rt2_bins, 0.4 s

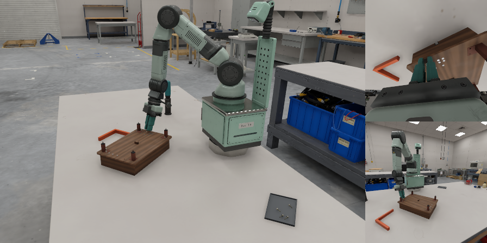R 357 -196 81, 29 12 -95, -39 92 0, 10. Camera 673 1123 659, -33 -87 -37, -94 35 1

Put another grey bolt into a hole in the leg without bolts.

0 121 136 154 129 129 128 228
